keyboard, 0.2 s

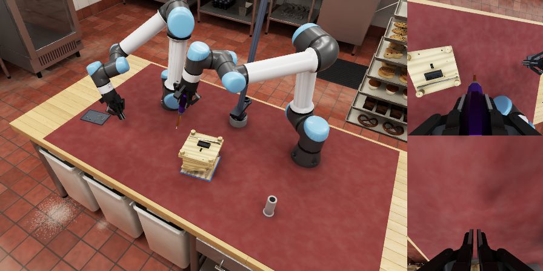R -426 1031 1211, 35 92 -21, 48 1 87, 6. L -74 806 1045, -23 96 13, -82 -27 50, 30. Camera 1143, 1 70 72, 100 -2 0

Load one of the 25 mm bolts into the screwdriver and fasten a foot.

R> a37 f3 w26 i2 q1 j5 z2 L> d16 r14 w10 k4 l6 x10
